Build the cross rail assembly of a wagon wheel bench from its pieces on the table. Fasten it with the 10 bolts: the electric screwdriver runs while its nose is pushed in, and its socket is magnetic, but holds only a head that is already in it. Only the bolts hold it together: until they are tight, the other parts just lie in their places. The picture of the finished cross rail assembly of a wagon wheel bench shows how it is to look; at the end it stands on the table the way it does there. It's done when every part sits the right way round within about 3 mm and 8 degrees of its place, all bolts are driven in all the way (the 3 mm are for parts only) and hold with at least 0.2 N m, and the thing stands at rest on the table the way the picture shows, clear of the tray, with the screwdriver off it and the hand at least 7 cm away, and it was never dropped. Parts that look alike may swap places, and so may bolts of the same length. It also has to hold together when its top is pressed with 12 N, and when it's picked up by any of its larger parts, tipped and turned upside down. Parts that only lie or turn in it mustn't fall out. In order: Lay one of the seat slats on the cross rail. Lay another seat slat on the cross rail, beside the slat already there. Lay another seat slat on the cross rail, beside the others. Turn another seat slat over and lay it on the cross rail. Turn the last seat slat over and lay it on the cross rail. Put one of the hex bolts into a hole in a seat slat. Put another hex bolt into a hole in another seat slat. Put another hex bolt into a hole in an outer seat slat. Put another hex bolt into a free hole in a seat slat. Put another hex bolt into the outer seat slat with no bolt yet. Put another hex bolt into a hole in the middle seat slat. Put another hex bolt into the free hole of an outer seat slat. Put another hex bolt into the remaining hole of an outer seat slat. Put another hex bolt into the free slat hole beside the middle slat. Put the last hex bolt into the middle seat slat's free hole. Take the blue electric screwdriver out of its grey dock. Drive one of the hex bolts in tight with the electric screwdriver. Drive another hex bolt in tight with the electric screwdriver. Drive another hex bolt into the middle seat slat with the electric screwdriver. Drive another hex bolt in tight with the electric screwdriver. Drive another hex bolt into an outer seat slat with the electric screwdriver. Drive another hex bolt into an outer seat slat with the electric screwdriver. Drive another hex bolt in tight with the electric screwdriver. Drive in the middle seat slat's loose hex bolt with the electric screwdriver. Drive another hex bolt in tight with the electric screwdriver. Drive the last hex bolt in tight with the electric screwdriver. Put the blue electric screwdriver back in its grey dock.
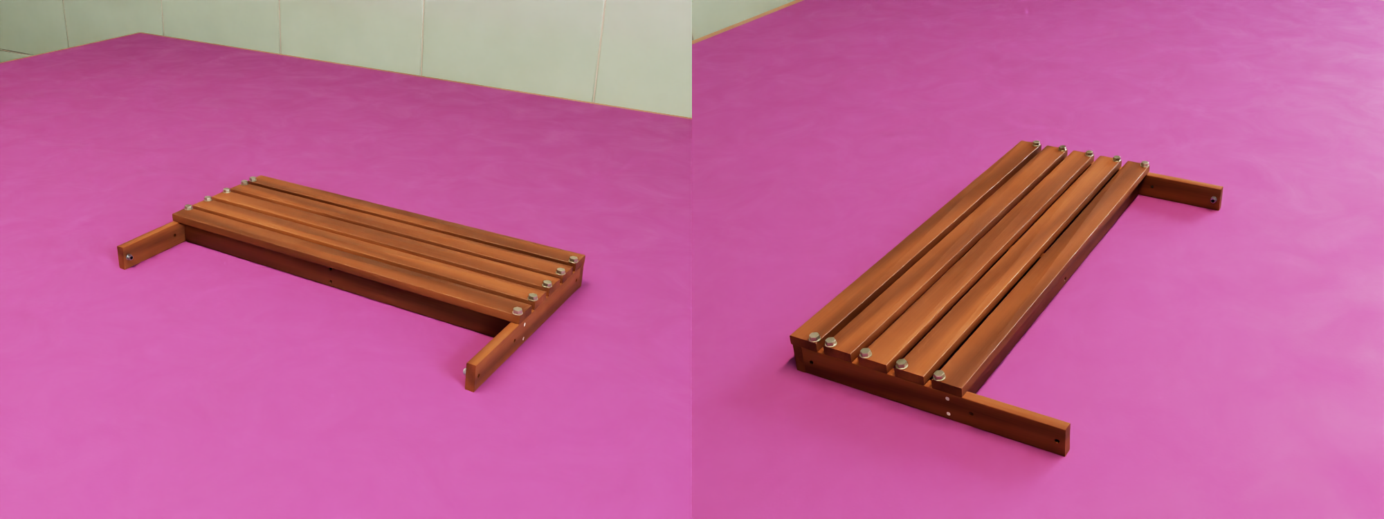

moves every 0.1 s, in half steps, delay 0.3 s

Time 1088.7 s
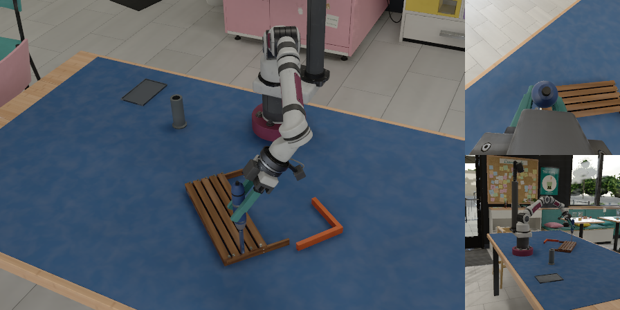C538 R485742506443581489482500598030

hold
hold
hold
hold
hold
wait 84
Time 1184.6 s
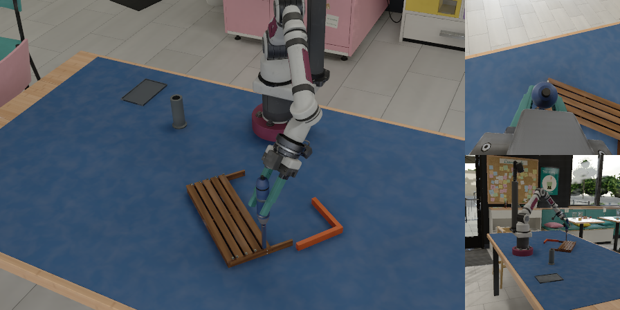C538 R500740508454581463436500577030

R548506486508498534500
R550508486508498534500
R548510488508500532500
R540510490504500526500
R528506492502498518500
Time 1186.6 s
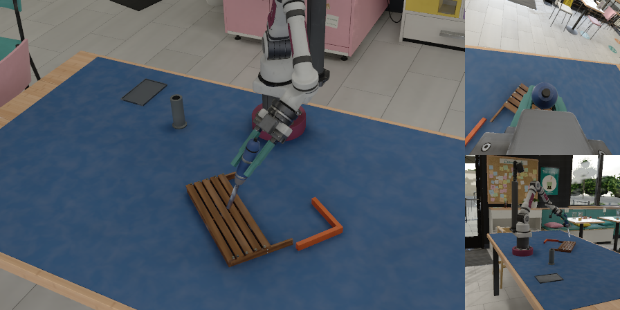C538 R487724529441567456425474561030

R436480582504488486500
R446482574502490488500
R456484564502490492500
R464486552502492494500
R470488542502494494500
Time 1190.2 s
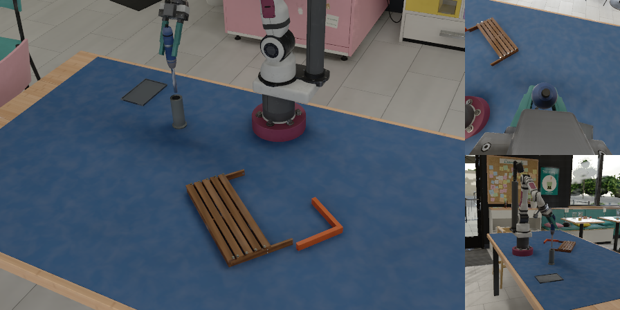C538 R439715651481582445406500533030

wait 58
R500502500498500500500
R500506500498500502500
R502516500
R500526500
R500544500
R500560500
R500572500
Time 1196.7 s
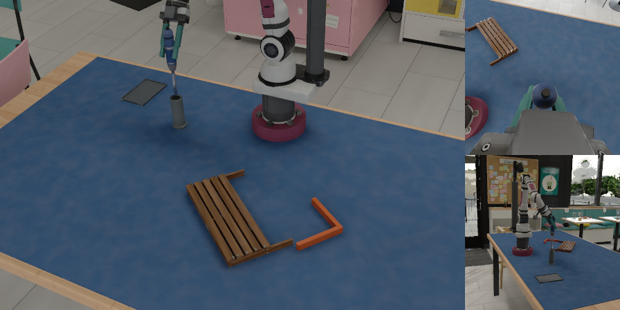C538 R439720651480581445406500533030

R500574502
R502566502
R502554502
R502538500
R500526500
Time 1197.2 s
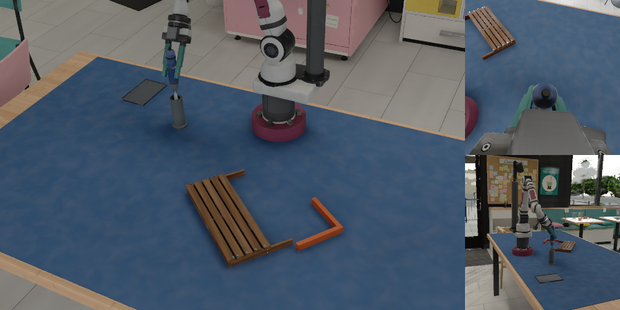C538 R439739651480581444406500533030

R500516500
R500510500
R500506502
R502504502
hold
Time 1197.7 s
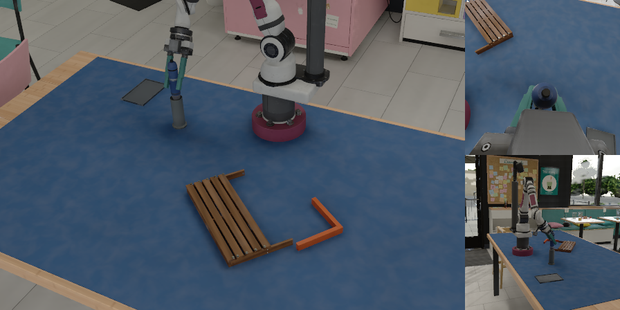C538 R439744650480581445406499534030

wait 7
R502502500500500498524
hold
hold
R502492504
R504482512
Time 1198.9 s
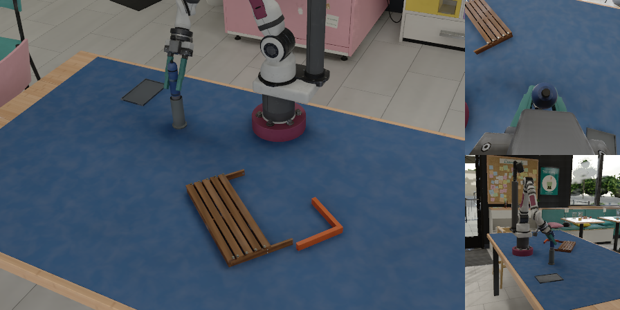C538 R439745651480580444406500534035

R508466524
R514448538
R518434546
R520430548
R516442540
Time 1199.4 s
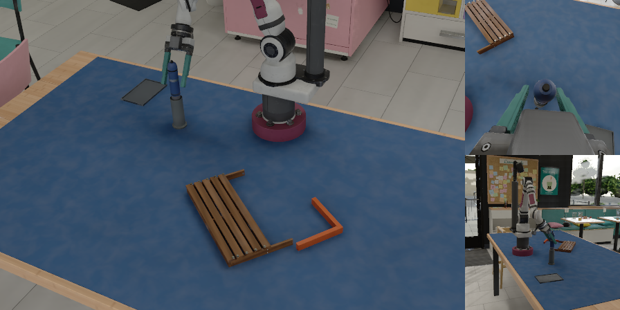C538 R441738656480581444406500534054

R510462526
R506480514
R502492506
hold
hold
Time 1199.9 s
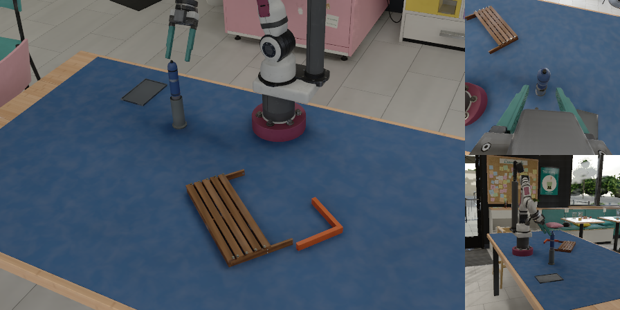C538 R445725664480581445406500534054

hold
hold
hold
hold
hold
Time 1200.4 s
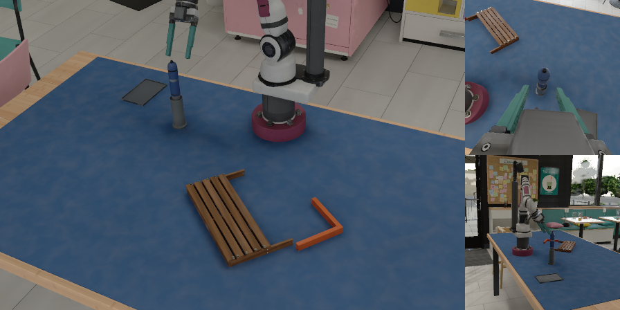C538 R445725665480581444406500534054

hold
hold
hold
hold
hold
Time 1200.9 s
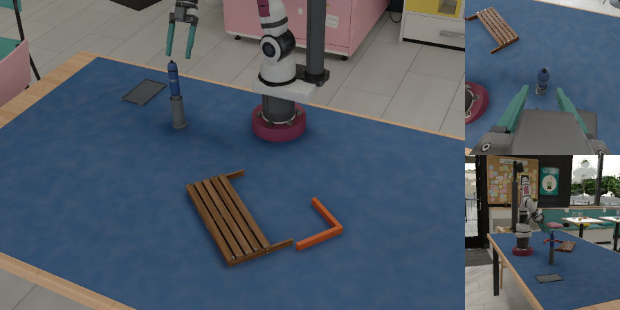C538 R445725665480581444406500534054

done
